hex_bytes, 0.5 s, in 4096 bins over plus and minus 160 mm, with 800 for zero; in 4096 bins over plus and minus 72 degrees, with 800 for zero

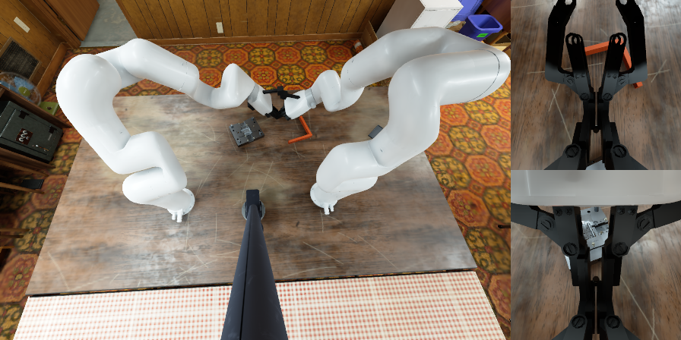R 115 671 548, -77 64 -4, -5 0 100, 2. L 83 645 547, 64 77 4, 5 1 -100, 11. Camera 782, 0 93 36, 100 0 0

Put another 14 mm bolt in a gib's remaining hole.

800800800800800800FFF8037FF805800800800FFD
